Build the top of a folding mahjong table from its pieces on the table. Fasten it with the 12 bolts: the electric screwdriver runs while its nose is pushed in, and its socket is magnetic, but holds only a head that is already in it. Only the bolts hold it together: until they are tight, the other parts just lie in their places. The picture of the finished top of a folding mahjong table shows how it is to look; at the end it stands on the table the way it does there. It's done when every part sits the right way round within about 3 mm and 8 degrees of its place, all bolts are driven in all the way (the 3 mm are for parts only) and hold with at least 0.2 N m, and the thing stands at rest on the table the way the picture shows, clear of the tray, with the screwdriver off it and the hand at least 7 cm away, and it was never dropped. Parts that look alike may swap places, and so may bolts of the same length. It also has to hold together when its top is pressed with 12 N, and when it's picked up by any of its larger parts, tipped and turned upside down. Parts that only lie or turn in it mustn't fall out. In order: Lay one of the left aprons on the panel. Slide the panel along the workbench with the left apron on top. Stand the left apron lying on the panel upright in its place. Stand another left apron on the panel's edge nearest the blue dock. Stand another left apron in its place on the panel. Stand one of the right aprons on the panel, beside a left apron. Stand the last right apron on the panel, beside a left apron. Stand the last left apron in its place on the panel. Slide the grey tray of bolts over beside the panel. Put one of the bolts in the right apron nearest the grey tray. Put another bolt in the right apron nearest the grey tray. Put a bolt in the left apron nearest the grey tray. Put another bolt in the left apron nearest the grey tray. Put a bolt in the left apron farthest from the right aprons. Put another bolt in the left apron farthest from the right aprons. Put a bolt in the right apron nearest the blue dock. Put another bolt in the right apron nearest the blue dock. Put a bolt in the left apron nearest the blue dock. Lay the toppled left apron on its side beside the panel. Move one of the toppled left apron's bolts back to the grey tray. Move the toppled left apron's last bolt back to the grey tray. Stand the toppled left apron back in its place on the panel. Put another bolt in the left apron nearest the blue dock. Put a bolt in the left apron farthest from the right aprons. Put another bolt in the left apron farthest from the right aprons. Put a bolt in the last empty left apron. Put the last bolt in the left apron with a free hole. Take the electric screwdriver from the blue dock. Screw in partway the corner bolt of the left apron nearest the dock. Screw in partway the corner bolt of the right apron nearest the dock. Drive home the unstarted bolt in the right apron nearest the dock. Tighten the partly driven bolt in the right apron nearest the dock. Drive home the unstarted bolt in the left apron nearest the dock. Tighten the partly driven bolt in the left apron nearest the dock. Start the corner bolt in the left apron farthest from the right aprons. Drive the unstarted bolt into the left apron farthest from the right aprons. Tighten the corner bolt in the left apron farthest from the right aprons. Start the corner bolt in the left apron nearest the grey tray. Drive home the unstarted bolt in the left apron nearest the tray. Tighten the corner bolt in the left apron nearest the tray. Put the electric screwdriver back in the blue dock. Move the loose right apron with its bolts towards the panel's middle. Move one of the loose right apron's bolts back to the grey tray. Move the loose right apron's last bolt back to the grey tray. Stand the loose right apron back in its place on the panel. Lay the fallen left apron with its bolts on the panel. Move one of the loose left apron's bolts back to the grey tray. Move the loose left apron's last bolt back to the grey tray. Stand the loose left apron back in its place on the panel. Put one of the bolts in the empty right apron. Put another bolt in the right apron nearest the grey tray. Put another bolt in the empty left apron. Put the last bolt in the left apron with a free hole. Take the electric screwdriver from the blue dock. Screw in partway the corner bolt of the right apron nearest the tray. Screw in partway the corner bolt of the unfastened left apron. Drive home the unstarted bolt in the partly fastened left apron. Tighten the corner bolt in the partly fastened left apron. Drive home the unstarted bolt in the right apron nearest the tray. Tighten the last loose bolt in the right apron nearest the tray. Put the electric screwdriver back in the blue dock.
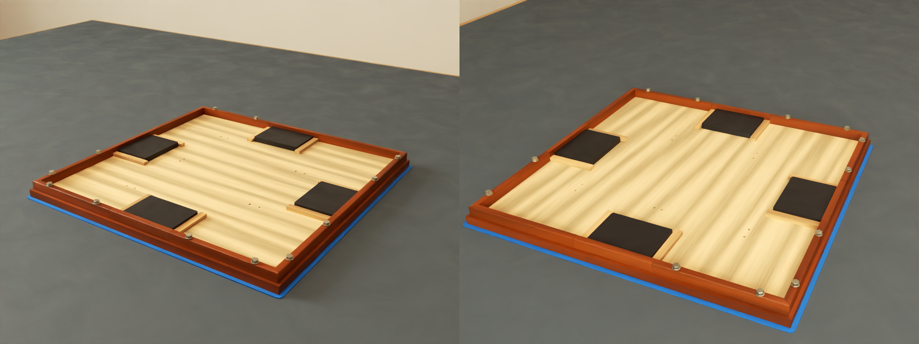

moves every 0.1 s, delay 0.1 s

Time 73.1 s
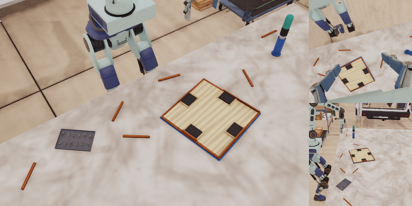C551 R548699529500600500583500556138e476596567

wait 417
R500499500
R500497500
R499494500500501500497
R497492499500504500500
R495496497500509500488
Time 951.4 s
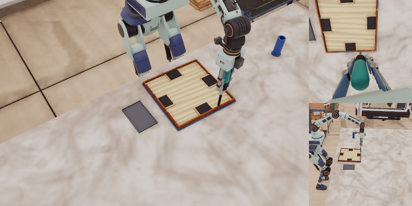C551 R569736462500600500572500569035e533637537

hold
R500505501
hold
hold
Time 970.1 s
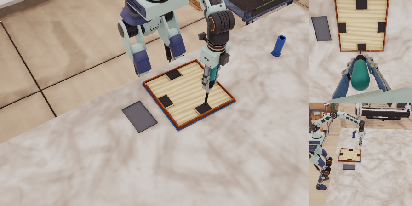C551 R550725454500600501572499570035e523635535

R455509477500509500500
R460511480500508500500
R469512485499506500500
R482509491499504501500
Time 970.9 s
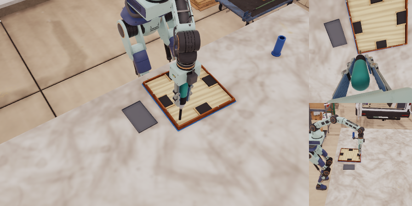C551 R526732441499600500582500557035e514645526

hold
hold
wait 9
R500498500500501499500
R499498500500503499500
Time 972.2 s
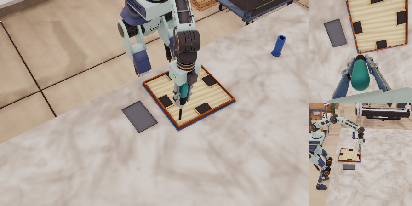C551 R526732441499600500583500556035e514645526

R497499500500505500500
R494500499500509500500
R493500499500513500500
R493501499500512500500
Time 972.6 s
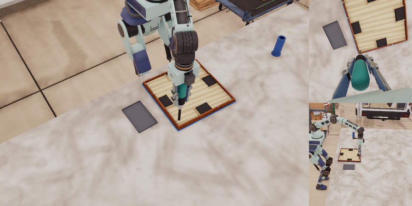C551 R524732441500600500588500547035e513645526

R495502500500509500500
R497502500
R499501500499502500500
hold
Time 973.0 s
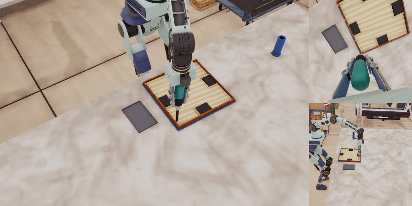C551 R522734440500600500593500537035e512646526

R500498500500500500500
hold
hold
hold
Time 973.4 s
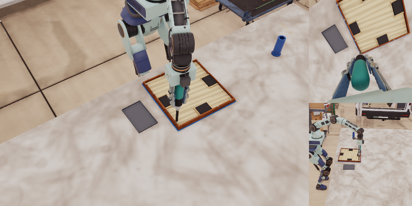C551 R522734440500600500593500537035e512646526

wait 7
R500499500
R500502500
R500503500
hold
hold
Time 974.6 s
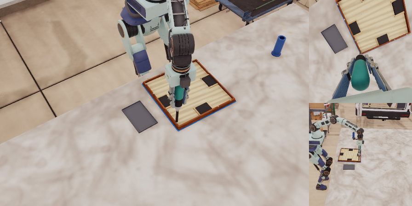C551 R522735440500600500593500537035e513646526

hold
R499499500
R499499499
R499498499
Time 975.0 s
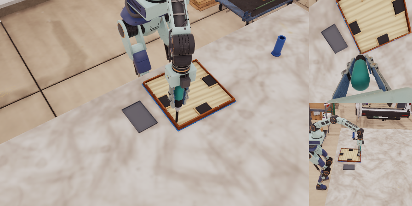C551 R522735440500600500593500537035e512647526

hold
hold
hold
hold
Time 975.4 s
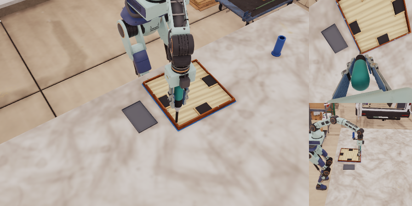C551 R522735440500600500593500537035e512647525

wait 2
R500499500
hold
R500502500
R500505500
R500506501
R500507500
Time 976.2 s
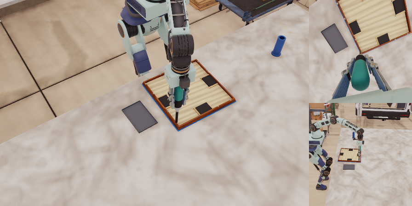C551 R522736440500600500593500537035e512647525

R500506500
R500507500
hold
hold
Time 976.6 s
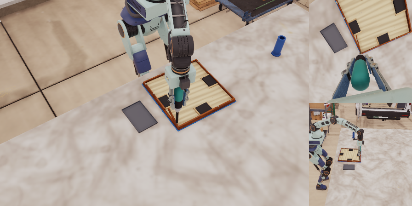C551 R522736439500600499593500537035e512647525

hold
hold
R500506501
hold
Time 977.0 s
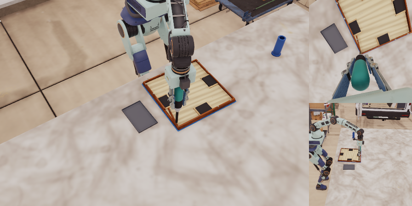C551 R522736440500600500593500537035e512648525

hold
hold
R501507501
hold
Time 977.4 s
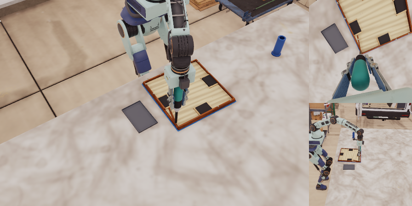C551 R522736440500600500593500537035e512647525

R500506500
hold
hold
hold
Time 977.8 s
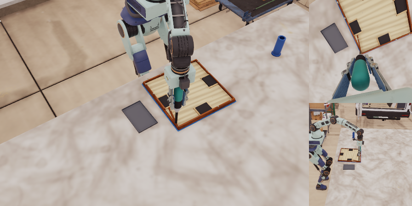C551 R522736440499600500593501538035e512647525

hold
hold
hold
R503504499
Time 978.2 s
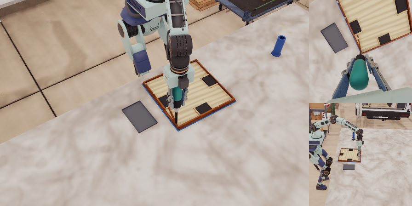C551 R522737440499600499593501538034e513646526

R499503498
R497500500
R497499502
hold
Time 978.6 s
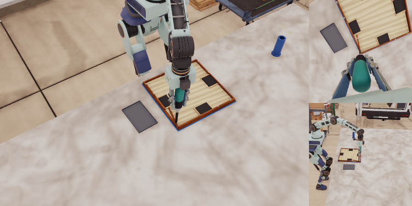C551 R522736439501600500593499537035e512648525

R498500502
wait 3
R498498502
R498495502
R498489502
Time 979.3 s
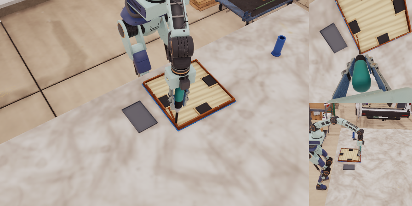C551 R522736439501600500593499537035e512648525

R499481502
R499479500
R502486497
R502492496
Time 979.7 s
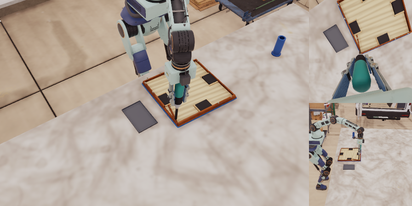C551 R522730439500600501593499537035e512647525

hold
hold
hold
hold
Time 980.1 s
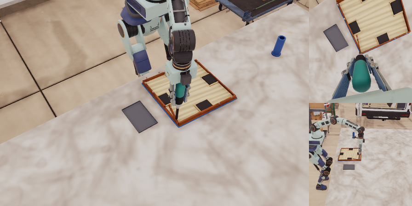C551 R523729439500600500593499537035e512648525

hold
hold
hold
hold
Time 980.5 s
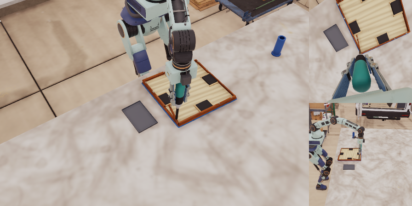C551 R522729439500600501593499537035e512648525

hold
hold
hold
hold
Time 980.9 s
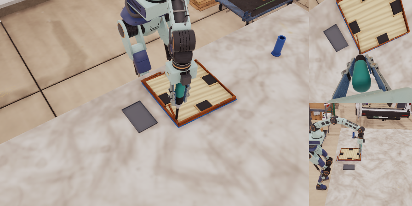C551 R522729439500600501593500537035e512648525

hold
hold
hold
hold
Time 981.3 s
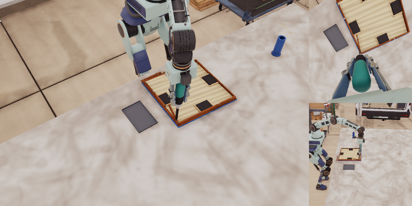C551 R522729439500600501593500537035e512648525

hold
hold
hold
hold
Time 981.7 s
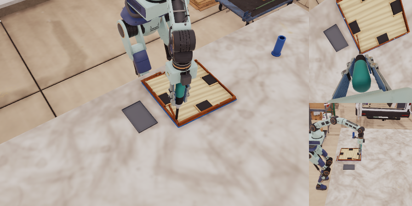C551 R523729439500600501593500537035e512648525

hold
hold
hold
hold
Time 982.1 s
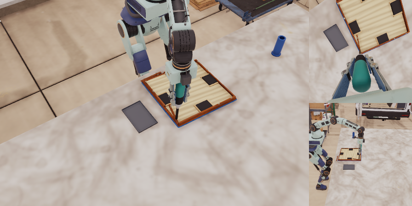C551 R522729439500600501593499537035e512648525

hold
hold
hold
hold
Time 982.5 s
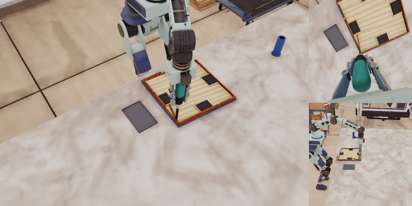C551 R523729438501600500593499537035e512648525

hold
hold
hold
hold
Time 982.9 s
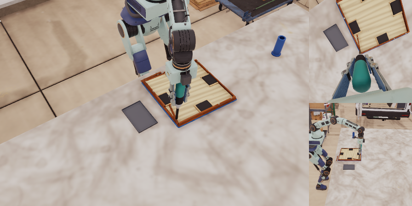C551 R523729438500600500593500537035e512647525

hold
hold
hold
hold
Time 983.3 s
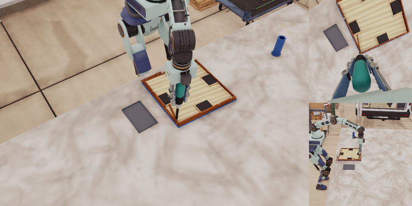C551 R523729439500600500593499537035e512647525

hold
hold
hold
hold
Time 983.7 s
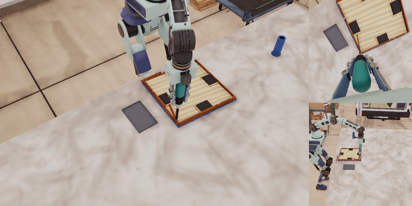C551 R523729439501600500593499537035e512647525

hold
hold
hold
hold
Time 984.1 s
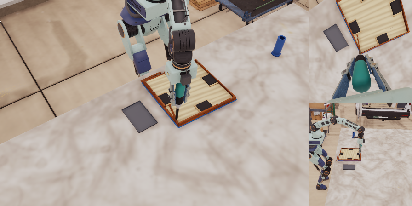C551 R523729439501600500593499537035e512647525

hold
hold
hold
hold
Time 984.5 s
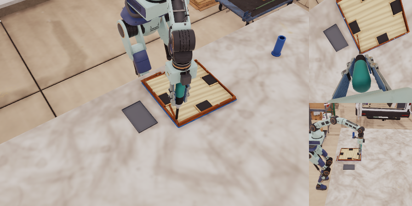C551 R523729439501600500593499537035e512647525

hold
hold
hold
hold
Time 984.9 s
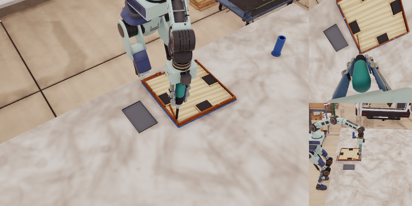C551 R523729439500600500593499537035e512647525

hold
hold
hold
hold
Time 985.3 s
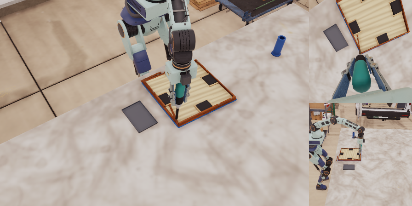C551 R523729439500600500593499537035e512647525

hold
hold
hold
hold
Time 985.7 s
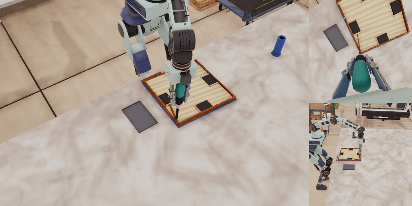C551 R523729439500600500593499537035e512647525

hold
hold
hold
hold
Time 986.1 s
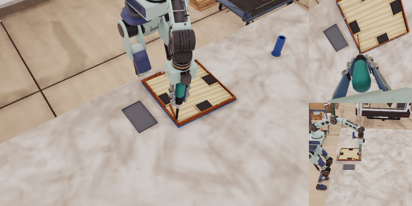C551 R523729439500600500593499537035e512647525

hold
hold
hold
hold
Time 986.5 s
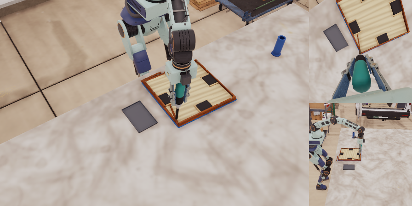C551 R523729439500600500593499537035e512647525

hold
hold
hold
hold
hold
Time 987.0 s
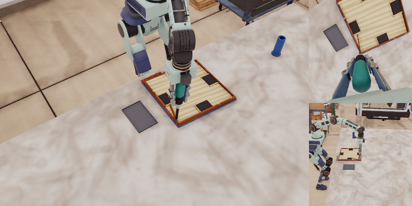C551 R523729439500600500593499537035e512647525

hold
hold
hold
hold
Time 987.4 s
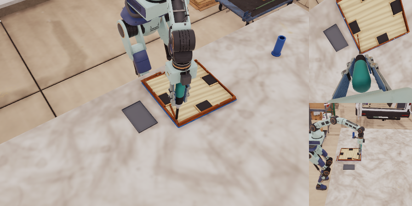C551 R523729439500600500593499537035e512647525

hold
hold
hold
hold
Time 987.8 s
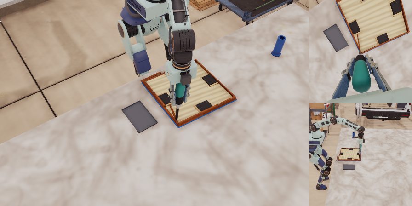C551 R523729439500600500593499537035e512647525

hold
hold
hold
hold
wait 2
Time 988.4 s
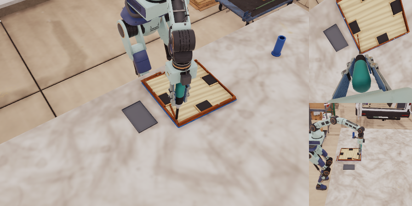C551 R523729439500600500593499537035e512647525

hold
hold
hold
hold
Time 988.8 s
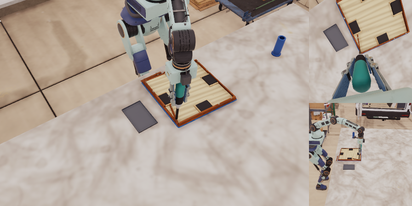C551 R523729439500600500593499537035e512647525

hold
hold
hold
hold
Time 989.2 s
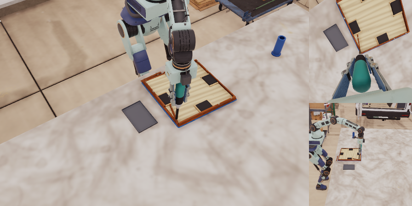C551 R523729439500600500593499537035e512647525

hold
hold
hold
hold
hold
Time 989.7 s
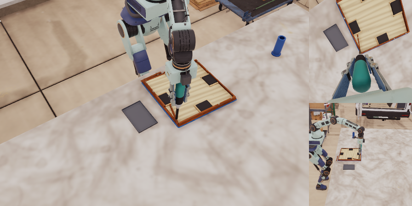C551 R523729439500600500593499537035e512647525

hold
hold
hold
hold
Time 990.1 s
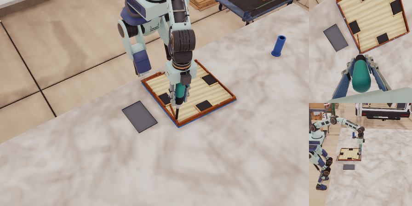C551 R523729438500600500593499537035e512647525

hold
hold
hold
hold
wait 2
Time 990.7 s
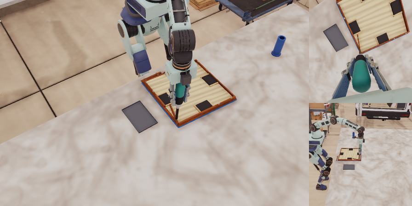C551 R523729438500600500593499537035e512647525

hold
hold
hold
hold
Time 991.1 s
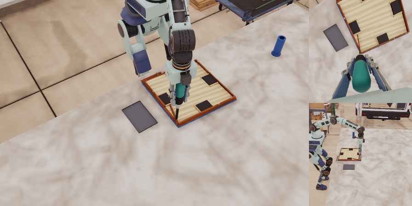C551 R523729438500600500593500537035e512647525

hold
hold
hold
R499499500
R499500500
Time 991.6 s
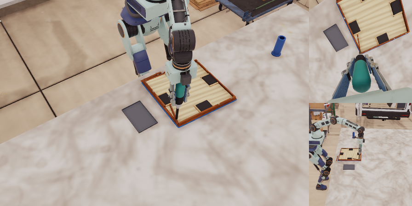C551 R523729438500600500593500537035e512647525

R499502499
R500503499
R500504499
R500504500
